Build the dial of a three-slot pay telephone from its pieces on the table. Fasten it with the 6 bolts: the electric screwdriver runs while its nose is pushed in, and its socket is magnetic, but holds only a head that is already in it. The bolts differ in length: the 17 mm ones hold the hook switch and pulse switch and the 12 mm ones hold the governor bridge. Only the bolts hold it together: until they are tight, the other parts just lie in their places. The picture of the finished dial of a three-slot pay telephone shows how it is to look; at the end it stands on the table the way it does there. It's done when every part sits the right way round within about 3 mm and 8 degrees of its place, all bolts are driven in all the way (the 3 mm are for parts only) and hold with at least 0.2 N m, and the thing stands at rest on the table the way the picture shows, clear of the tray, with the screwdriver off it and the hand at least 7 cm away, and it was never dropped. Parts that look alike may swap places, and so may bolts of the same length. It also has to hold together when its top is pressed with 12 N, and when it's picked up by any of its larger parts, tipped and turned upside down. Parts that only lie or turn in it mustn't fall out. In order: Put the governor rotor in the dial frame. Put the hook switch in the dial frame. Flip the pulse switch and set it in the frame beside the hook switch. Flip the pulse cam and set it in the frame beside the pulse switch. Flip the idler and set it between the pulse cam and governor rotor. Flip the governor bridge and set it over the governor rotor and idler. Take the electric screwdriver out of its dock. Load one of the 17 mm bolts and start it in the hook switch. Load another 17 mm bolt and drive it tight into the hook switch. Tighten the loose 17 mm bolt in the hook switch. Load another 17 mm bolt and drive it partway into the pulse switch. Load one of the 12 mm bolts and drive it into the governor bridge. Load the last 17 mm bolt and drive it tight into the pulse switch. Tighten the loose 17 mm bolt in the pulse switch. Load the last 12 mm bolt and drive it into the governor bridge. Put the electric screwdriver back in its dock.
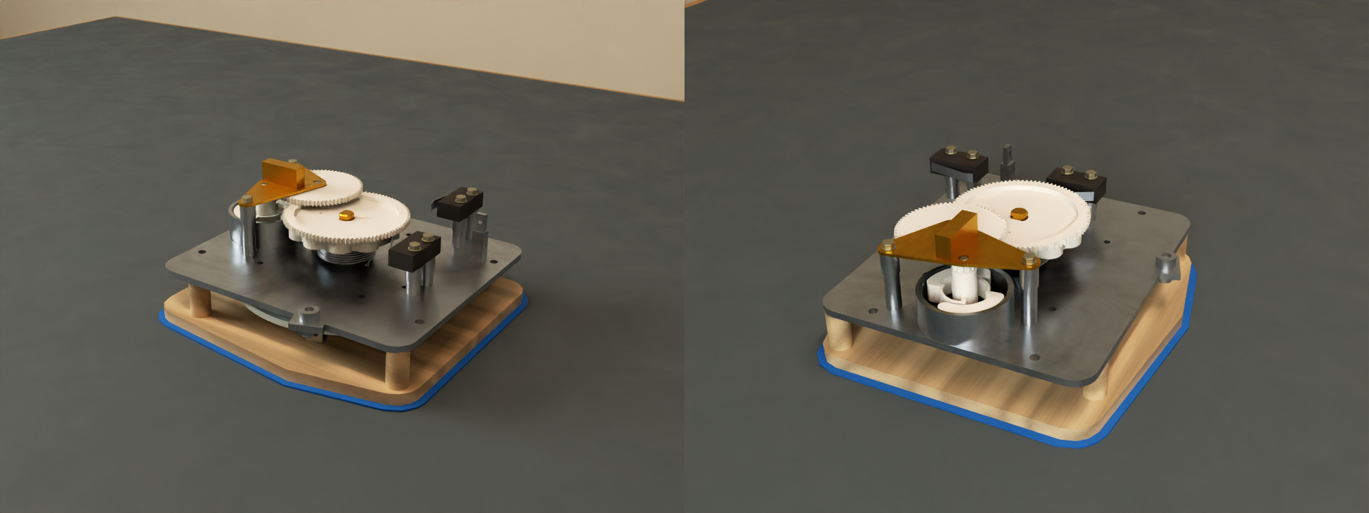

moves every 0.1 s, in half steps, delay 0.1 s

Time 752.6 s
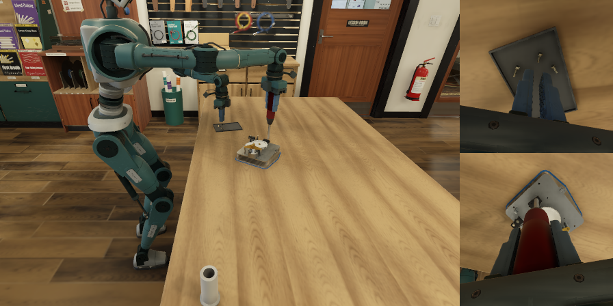C530 R542601515500600500552500414035e478544478 L488643582500600500534500594010e430583630

hold
hold
hold
R500504500
R500496500
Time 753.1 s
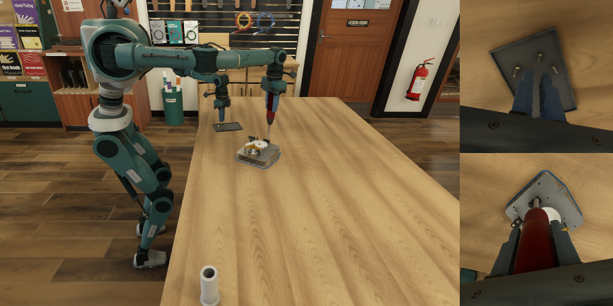C530 R542601515500600500552500414035e478544478 L488643582500600500534500594010e430583630

R500484500
R498474500
R498458500
R498452500
R500460500
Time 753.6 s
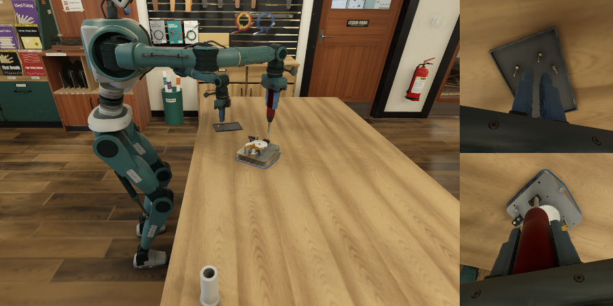C530 R542596515500600500552500414035e478542477 L488643582500600500534500594010e430583630

hold
hold
hold
R500496500
hold
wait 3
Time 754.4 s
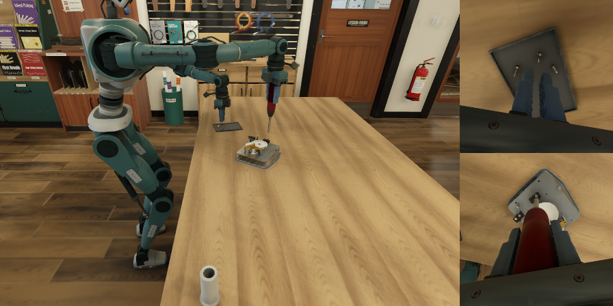C530 R542591515500600500552500414035e477539477 L488643582500600500534500594010e430583630

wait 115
L498504500
L496508502
L494518502500498500500
L492528503
L490532503
L492528503
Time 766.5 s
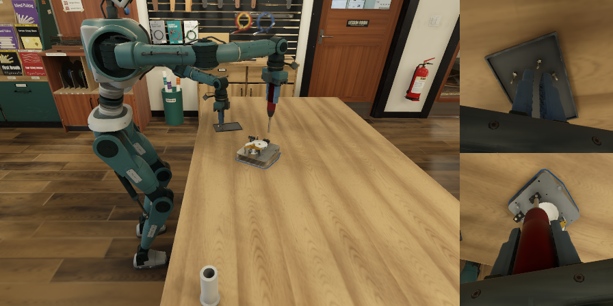C530 R542591515500600500552500414035e477539477 L487647582500600500533500594010e429584630

L498520502
L498514500
L498508500
L500506500500498500500
hold
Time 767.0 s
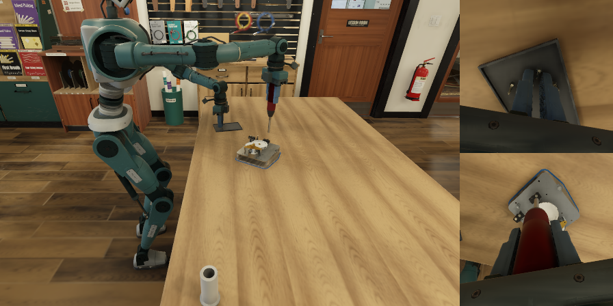C530 R542591515500600500552500414035e477539477 L486652583500600500533500594010e428586630

hold
L500500500500500500490
hold
hold
hold
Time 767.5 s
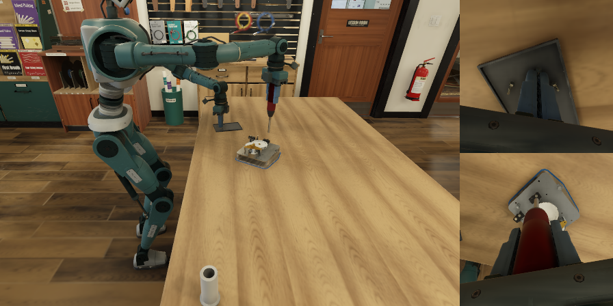C530 R542591515500600500552500414035e477539477 L486652583500600500532500595002e428586630

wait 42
R498496500
R498490500 L500494500
R492482499504500500500 L500486498
R484474497510500501500 L500476498
R469468494518500505500 L500472496498494500500
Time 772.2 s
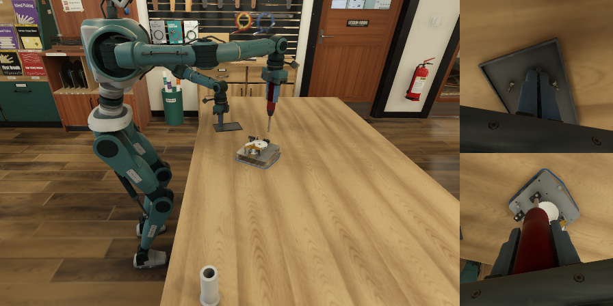C530 R542590516500600501552501414035e477539476 L486651583500600500532500595002e428586630

R455464493527500508500 L503466490496486500500
R441466491533500509500 L507464481492474499500
R429474488541500511500 L508464469486462499500
R421488486545500511500 L509468459482448501500
R419500484547500512500 L510474451478438504500
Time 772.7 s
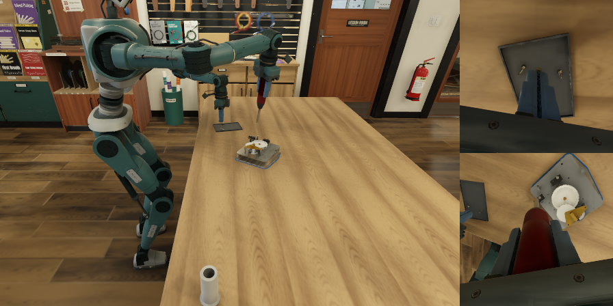C530 R529583513494596526551525418035e472540456 L487642579501600494515506599002e428585630

R421510486545500513500 L512476451478434504500
R425518488543500511500 L514478453478436506500e499512482
R435524489537500509500 L515478455477438508500
R447526490531500508500 L514478453477438510500
R463520493523500506500 L512476453475438514500
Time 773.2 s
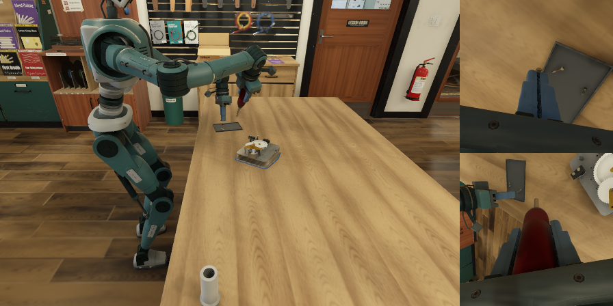C530 R510586510486579559547558433035e457550434 L491636566505597476460524589002e428589625

R476514496514498505500 L512476451473436516500
R488506497 L514476451473434518500
L514476449472436522500
R498498500502500500500 L514474449472438524500
R500498500 L512476451472440526500
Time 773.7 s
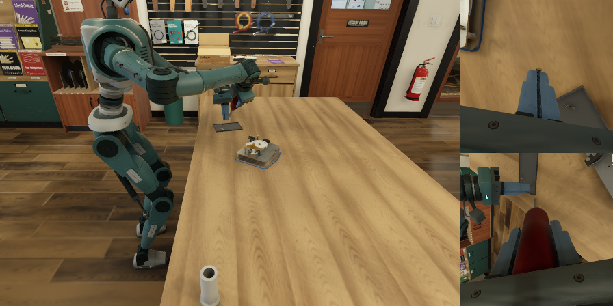C530 R504590509483571568545567441035e452552429 L494629554509590458416530545002e427594617

L512476453474444526500e498512470
L511478457474448526500
L511478459476454524500
L509482465478460524500
L508486473483468519500
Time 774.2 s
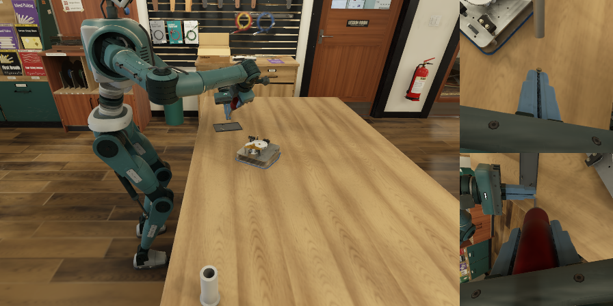C530 R505590509483571568545567441035e452552429 L498624542514581443401512494002e426597609

L505490484489480511500
L503494490492490507500
L502498496496496502500
hold
hold
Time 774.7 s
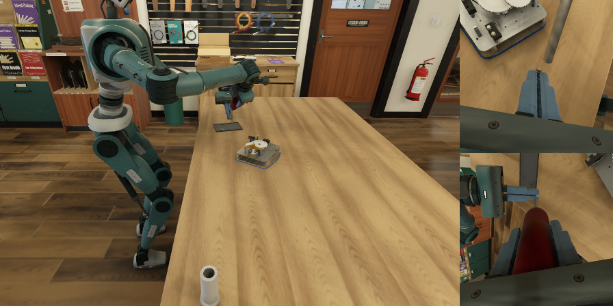C530 R505590509483571568545567441035e452552429 L499621538515577438403500476002e426598605

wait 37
L498498498
L496494496
L494492494
L493490492
L496488494
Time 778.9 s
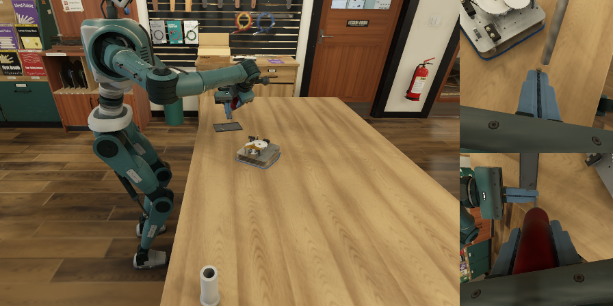C530 R505590509483571568545567441035e452552429 L498621537516577438403500476002e425598605

L498488494
L502490494
L502492494
L501490492
L501490490500500500500
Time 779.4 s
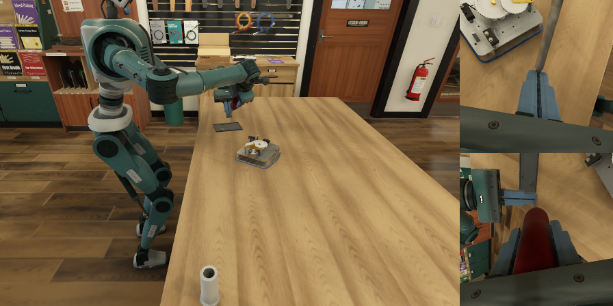C530 R505590509483571568545567441035e452552429 L498618536515577438403500476002e426598604

L501488488
L503486488
hold
L501488490
hold
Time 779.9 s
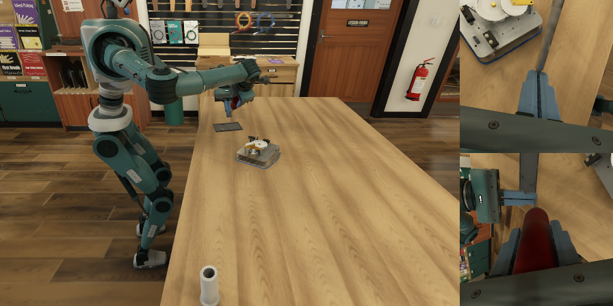C530 R505589508483571568545567441035e452552429 L498617535515578439403500476001e427597603

L500494494
L500496498
L498500502
L498500502
L498500502
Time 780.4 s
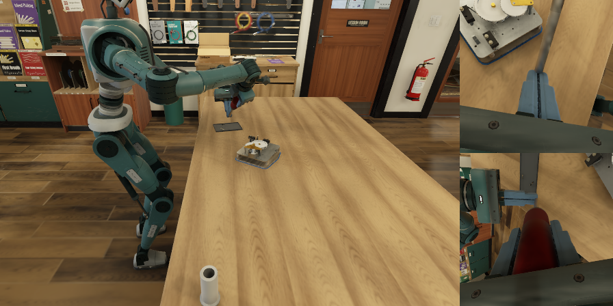C530 R505589508483571568545567441035e452552429 L498617535515578439403500476001e427597603

hold
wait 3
L500498498
hold
hold
hold
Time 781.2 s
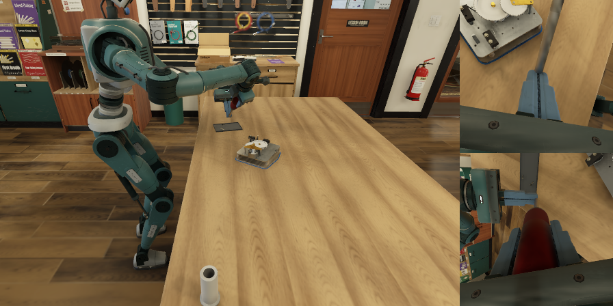C530 R505590509483571568545567441035e452552429 L498618535515577438403500476001e427598604

hold
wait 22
L500500498500500500514
L500500498500500500509
hold
hold
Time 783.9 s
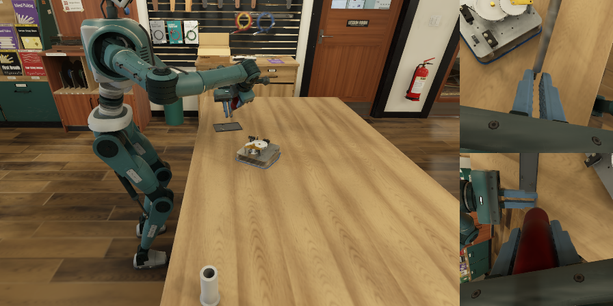C530 R505590509484571568545567441035e452552429 L498618535515577439403500476010e427598603

L500498502
L500494504
L499490508
R500500498498500500500 L497482512
R504500496494500498500 L497476518500502498500
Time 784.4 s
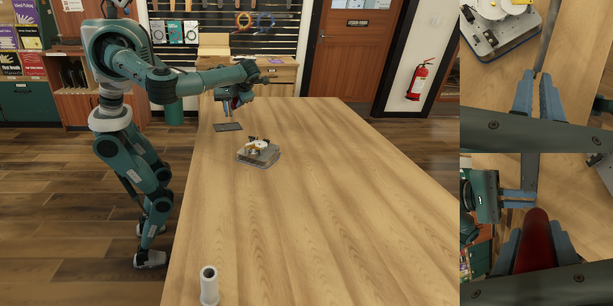C530 R505590509483571569545568442035e452552429 L498617536515577438403500476010e427597604

R515494491488500497500 L496480526504508496500
R529492484480500496500 L494486529507516491500
R546492472465500491500 L493496533513526485500
R559490463453500488500 L493506533518536478500
R571486456445500486500 L495516533524544474500
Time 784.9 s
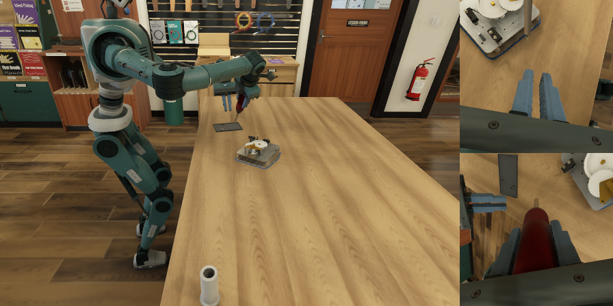C530 R512589504487584552548551429035e456550432 L496613543514580442401510490010e428596609

R573484454443500486500 L494524531526550472500e510480531
R569490454445500486500 L495530533526556470500
R559498461453500488500e534468551 L495530533526560472500
R544508470465500491500 L494528531526560474500
R530516480477500492500 L496528530526560476500
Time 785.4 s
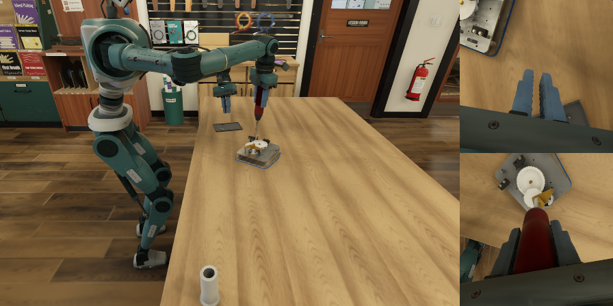C530 R529587494497600508552509415035e467542446 L495619551510589455414530541010e430591616

R515524487488500495500 L495530533526562478500
R506524496 L495526535527564480500
R500518500 L495526533525564484500
R498510500 L494526531523562486500
R498502500498500500500 L494526531521562488500
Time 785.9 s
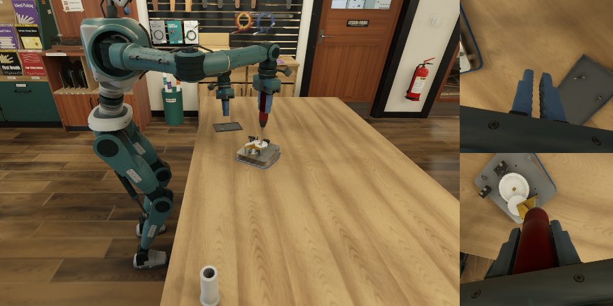C530 R532593491500600501552500414035e469542450 L494627559506596472457528586010e432586620

L494526531521564490500
L495526533521566492500
L495528533522566494500
L494528531520564496500
L496528528518558499500
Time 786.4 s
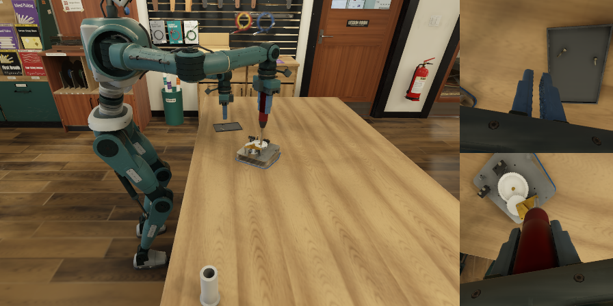C530 R531594491500600500552500414035e469542450 L492634567502599489514511598010e434583622

L498530524516550499500
L497530518512538499500
L499526510508524499500
L498522506504514500500
L500516502
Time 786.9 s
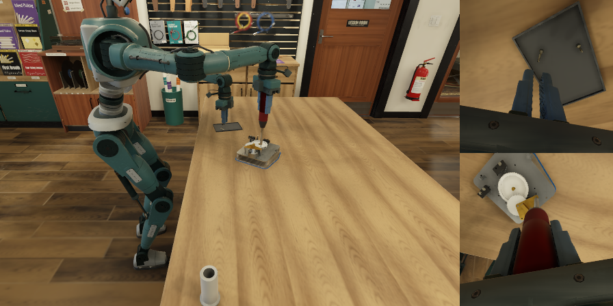C530 R531593491500600500552500414035e469542450 L492641572500600500547500588010e435581622

L500510502
hold
hold
hold
hold
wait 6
